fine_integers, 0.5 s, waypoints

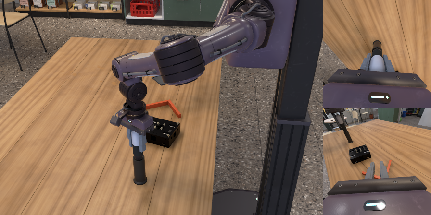R 342 -221 143, 56 72 -42, 79 -61 0, 14. L 396 276 154, 0 0 -100, 86 -51 0, 35. Base. Camera 144 1197 896, 15 -83 -53, -99 -16 -3
34209,-22087,14269,-20707,-10144,-13320,1427,39576,27600,15370,-27236,-15616,56,3462,0,0,0

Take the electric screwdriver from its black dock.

34262,-22066,14258,-20707,-10148,-13306,1427,39624,27592,17698,-27272,-15637,12,0,9,-2,0
